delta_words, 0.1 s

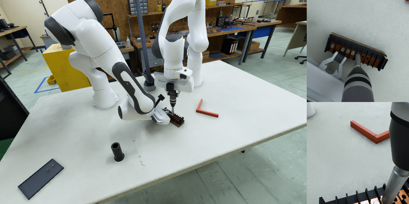R 37 548 654, 83 37 41, 44 0 -90, 0. L 75 414 636, 0 100 -1, 89 0 -45, 35. Camera 1360, -4 59 81, 100 7 0

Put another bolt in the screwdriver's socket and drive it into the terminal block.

R down 2 tipaway 0 L down 3 tipaway 0 close 35
